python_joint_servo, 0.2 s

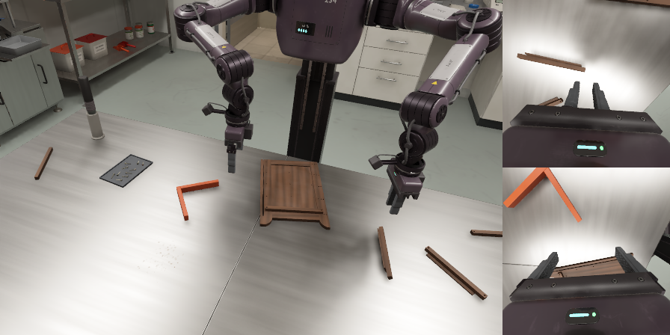R joints 80 26 -90 80 -84 -8 43, 525 -119 871, 0 -1 -100, -98 -18 0, 110. L joints 98 46 -123 77 -64 11 -130, 545 342 852, 0 0 -100, -95 -31 0, 24. Torso joints 736. Base. Camera 1338 191 1490, -76 -24 -60, -33 94 4
right.servo_j([1.400, 0.461, -1.573, 1.388, -1.460, -0.140, 0.742])
right.gripper.move(0.110)
left.servo_j([1.706, 0.796, -2.151, 1.343, -1.112, 0.193, -2.268])
left.gripper.move(0.024)
torso.move(0.736)
base.move(0.000, 0.000, 0.000)

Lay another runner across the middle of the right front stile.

right.servo_j([1.400, 0.465, -1.573, 1.389, -1.458, -0.137, 0.733])
left.servo_j([1.707, 0.794, -2.151, 1.343, -1.113, 0.193, -2.267])
base.move(0.000, 0.047, 0.000)
